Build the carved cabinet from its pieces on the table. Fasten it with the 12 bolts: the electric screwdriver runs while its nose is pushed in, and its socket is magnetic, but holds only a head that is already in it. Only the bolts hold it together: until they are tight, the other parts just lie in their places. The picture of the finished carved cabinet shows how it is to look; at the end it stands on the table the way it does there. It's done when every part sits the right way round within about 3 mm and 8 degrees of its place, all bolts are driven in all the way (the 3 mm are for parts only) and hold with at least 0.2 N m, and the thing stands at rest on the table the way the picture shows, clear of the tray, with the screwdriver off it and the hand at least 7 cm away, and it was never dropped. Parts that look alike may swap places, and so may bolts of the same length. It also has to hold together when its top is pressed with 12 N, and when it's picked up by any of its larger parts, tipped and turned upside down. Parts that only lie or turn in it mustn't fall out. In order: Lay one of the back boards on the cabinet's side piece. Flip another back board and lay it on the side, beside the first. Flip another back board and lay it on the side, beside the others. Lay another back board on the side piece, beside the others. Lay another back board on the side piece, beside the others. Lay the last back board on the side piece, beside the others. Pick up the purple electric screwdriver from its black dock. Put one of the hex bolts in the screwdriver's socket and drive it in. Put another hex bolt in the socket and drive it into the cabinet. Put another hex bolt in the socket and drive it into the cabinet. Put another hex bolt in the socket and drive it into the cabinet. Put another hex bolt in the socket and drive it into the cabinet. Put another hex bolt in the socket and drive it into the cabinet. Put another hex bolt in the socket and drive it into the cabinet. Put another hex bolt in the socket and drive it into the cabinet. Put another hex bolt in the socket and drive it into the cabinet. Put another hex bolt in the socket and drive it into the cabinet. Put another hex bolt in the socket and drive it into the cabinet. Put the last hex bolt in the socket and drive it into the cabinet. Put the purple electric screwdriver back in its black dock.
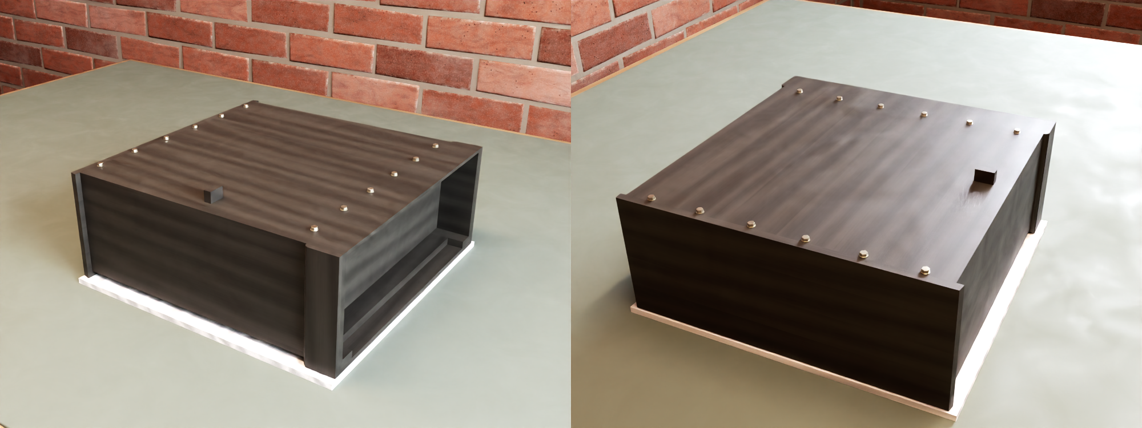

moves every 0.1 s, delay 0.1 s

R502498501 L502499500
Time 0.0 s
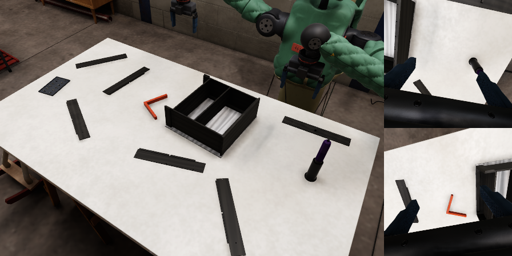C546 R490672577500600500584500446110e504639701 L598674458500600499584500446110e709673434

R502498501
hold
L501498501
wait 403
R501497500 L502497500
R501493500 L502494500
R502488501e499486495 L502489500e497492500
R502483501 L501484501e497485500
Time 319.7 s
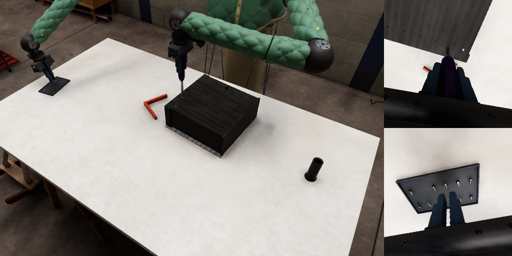C546 R308744573523597491535500594007e377636661 L489680502499600500445499416027e610640467

hold
hold
hold
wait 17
R501502501500501500500 L503500498
R501507501500503500500 L504503497
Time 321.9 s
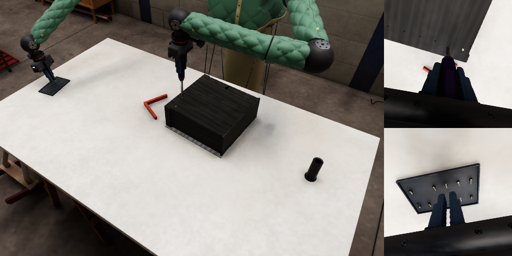C546 R308744573523597491535500594007e377636661 L488680502499600500445500416027e609640467

R502510500 L503503497
R502509499 L502501499
R502506500
R501503501 L502499501
R501500501
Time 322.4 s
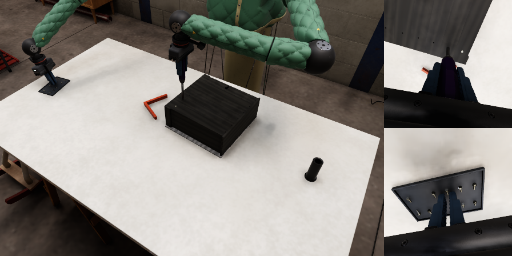C546 R308750572523597491537500593007e378639659 L489682501499600500445500416027e611641467

R502500501
L501498500
hold
hold
hold
hold
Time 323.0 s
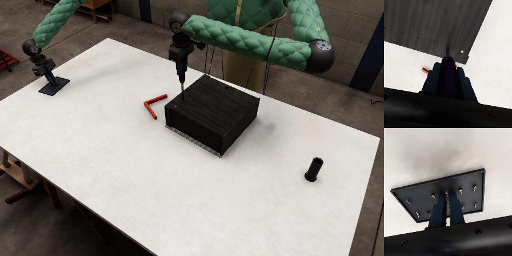C546 R308750573522597491537500593007e378639658 L489682501499600500445500416027e611641467

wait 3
R502500501500500501493
L501500500
L500501499
hold
L501499499
L502499500
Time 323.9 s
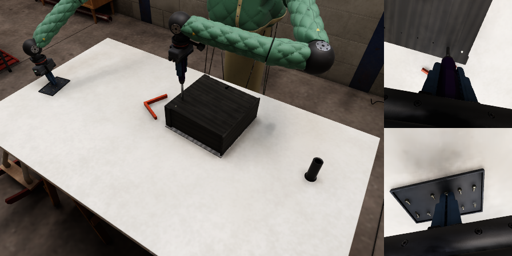C546 R308750573522597491537500593001e378639659 L489683501499600500445500416027e610641467

hold
hold
hold
hold
hold
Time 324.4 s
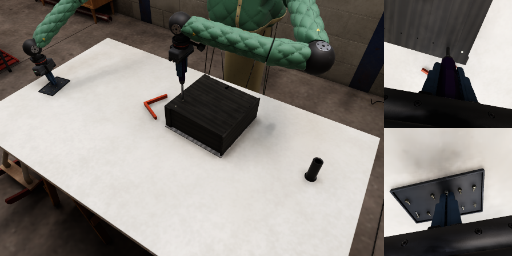C546 R308750573522597491537500593001e378639658 L489683501499600500445500416027e610642468

hold
hold
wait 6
R502498500
R508492498 L502500500
R516485495499499499500 L502502500
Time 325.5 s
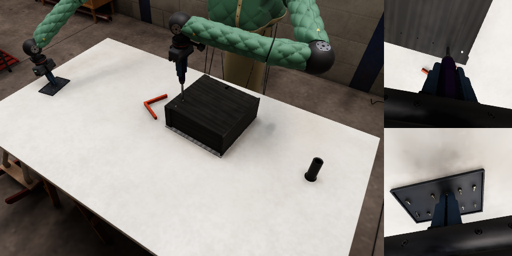C546 R308750573522597491537500593002e378639659 L489683500499600500445500416027e610642468

R527479493498495499500 L503503500
R535478491495489498500 L503503501
R540479490492483498500 L502505501
R544482489490478497500 L501506500
R544486487488475496500e500501505 L500506500
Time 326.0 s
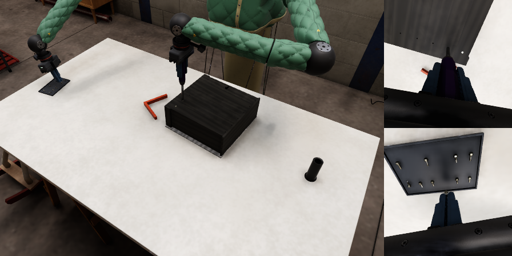C546 R322742569525596488524506597002e377633668 L489684501498600500445499416027e611642468

R543487485487475496500
R545486484486474497500 L501505500
R547486485485475498500
R548487486484475498500
R546489485484475498500
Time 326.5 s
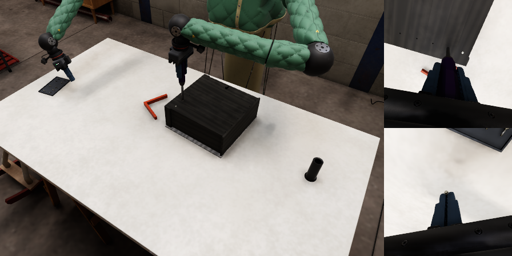C546 R344736561536591480481528594002e377632676 L489685501500600500445500416027e610643468

R545490486484476499500 L502504500
R545490486483477499500e501506499
R544488487482477500500
R546487486482478500500
R546488487482478501500
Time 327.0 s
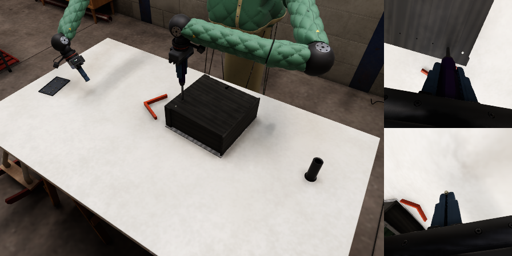C546 R367731554547584472446553566002e378634681 L489685501499600501445500416027e611643468

R547489487481478501500
R546490488480479501500
R547490487479480502500e501510495
R547489486479480503500 L502504501
R547488486479481503500
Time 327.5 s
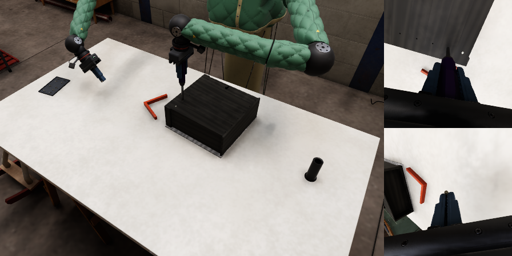C546 R390726547557574465427566521002e379638683 L489685501499600500445500416027e611643468

R545488486478481503500
R544489487478482503500
R546488487477483503500
R547488487477483504500e501514489
R547489487477484505500 L502504501
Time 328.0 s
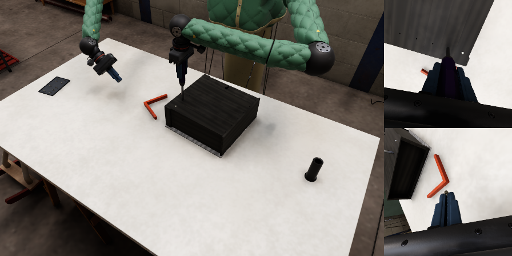C546 R413721540565563458425559471002e379644682 L489685501499600500445500416027e611643468

R547490486476484505500
R547490487476485505500 L501504500
R547490487475485505500
R544491488476487505500 L501504500
R542491490477488505500e504522487
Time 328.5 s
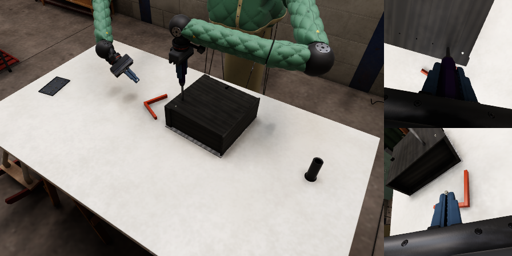C546 R436716532572551453434531431002e381652678 L489686501499600500445500416027e610643468

R540492491480490505500
R536492491484493504500 L502505500
R529493492490496502500
R523494494495498501500 L501505501
R512496497498499500500
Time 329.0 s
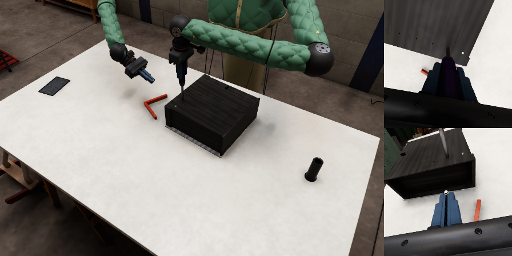C546 R455713527576542450445502417002e382660674 L489686501499600500445500416027e610644468

hold
L501504500
hold
hold
hold
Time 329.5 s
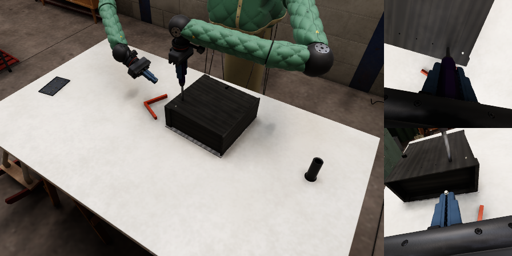C546 R457713527577541450445500416002e383661673 L489686501500600500445500416027e610644468

hold
hold
hold
hold
hold
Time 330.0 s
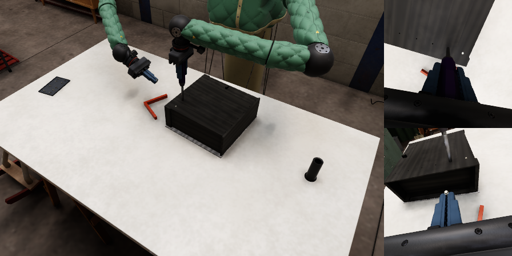C546 R457713527577541450445500416002e383661673 L489686501499600500445500416027e610644468

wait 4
L501503501
L501498500
L501491500
L499484502
L495477504
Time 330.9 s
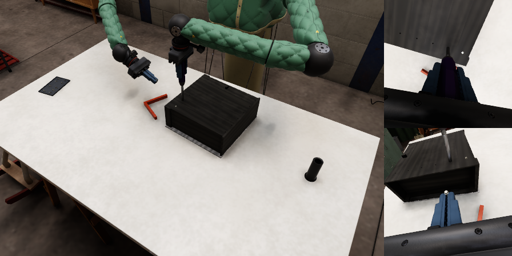C546 R457713527577541450445501416002e383661673 L489685500500600501445500416027e610643468

R502498501 L485471511e476486499
L476470517
L467473523
L462478526
L459482528
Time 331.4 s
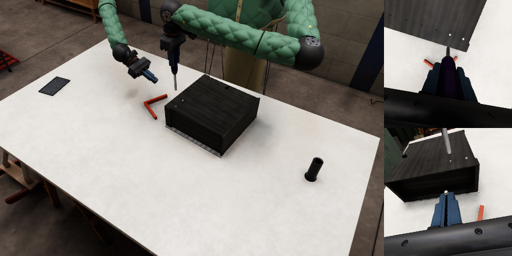C546 R457713527577541450445500416002e382661673 L479673507499600500445500416027e597637468

L460485529
L462490528e451496512
L468497525
L477504519
L488509512
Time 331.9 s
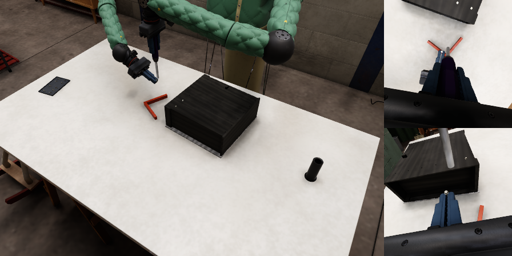C546 R457712527577541450445500416002e383660672 L459667521500600500445500416027e573634473

L496506506
hold
hold
hold
hold
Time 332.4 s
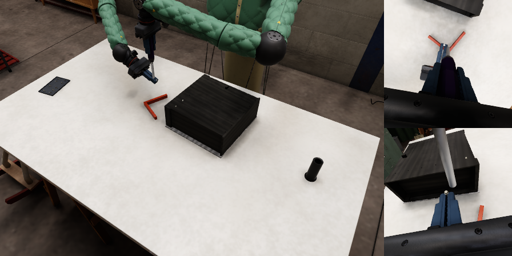C546 R458713526577541450445501416002e383660672 L455670524499600500445500416027e569636474

hold
hold
hold
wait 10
L503499501
L506501504
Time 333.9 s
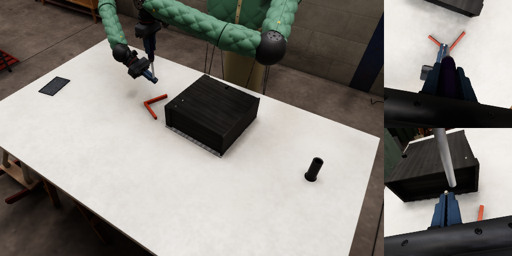C546 R457713527577541450445501416002e383661672 L455670524499600500445500416027e569636474

L508504507
L507505506
L505505504
L503503502
L502501501
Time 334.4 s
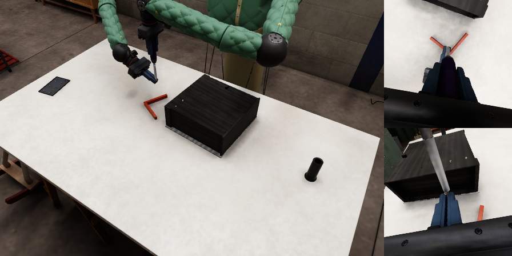C546 R458713527577541450445500416002e383661672 L457673526499600500445500416027e571637474

L502500500
L502500501
hold
hold
hold
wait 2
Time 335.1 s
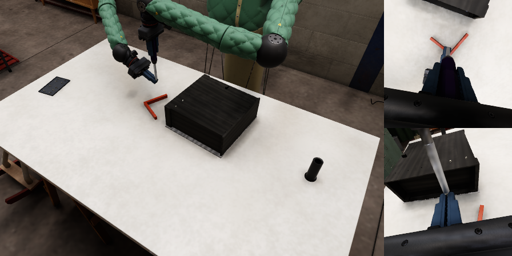C546 R457713527577541450445501416002e383660672 L458674526499600500445499416027e571638474

hold
L502498501500502500500
L502498500500510500500
L502498500500520500500
L502498500500526500500e498497500
L502498500499528500500
L501498500499529500500
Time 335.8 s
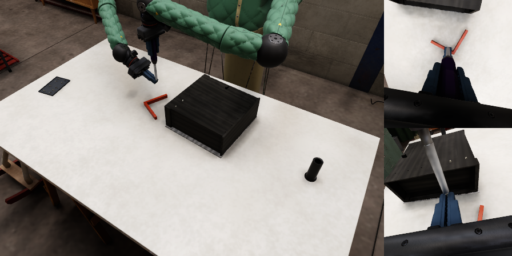C546 R458713527577541450445501416002e383661672 L458674526499600501427500431027e571637474

L501498500499529500500
L501498501500530500500
L502498501500530500500
L502498501499529500500
L502498500500529500500e498497500
